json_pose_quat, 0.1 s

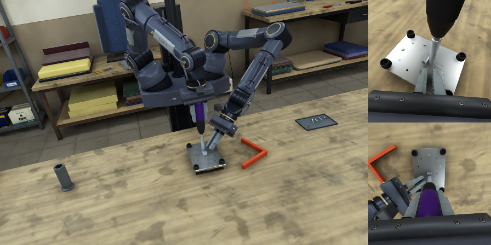R 531 -43 188, 1 0 -100, 0 -100 0, 32. L 525 -10 44, 25 -68 -69, -94 -35 0, 9. Base. Camera 1398 -246 688, -85 14 -50, 23 97 -12
{"right": {"position": [0.531, -0.043, 0.188], "rotation": [0.002, -1.000, 0.000, -0.003], "gripper": 0.032}, "left": {"position": [0.525, -0.010, 0.044], "rotation": [0.225, 0.754, -0.525, 0.324], "gripper": 0.009}, "base": [0.000, 0.000, 0.000]}

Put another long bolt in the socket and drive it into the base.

{"right": {"position": [0.530, -0.044, 0.183], "rotation": [0.002, -1.000, -0.001, -0.003], "gripper": 0.000}, "left": {"position": [0.525, -0.009, 0.041], "rotation": [0.225, 0.755, -0.526, 0.321], "gripper": 0.010}}
